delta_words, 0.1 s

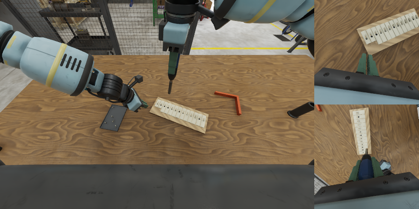R 50 203 290, 0 100 0, -28 0 -96, 28. L -62 434 302, 46 85 25, 49 -1 -87, 6. Base. Head 0 55. Camera 1264, 0 82 57, 100 0 0

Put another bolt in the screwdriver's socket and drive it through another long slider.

R up 1 close 28 L left 10 up 1 near 1 tipnear 1 ccw 7 tipleft 2 open 2 B500500500
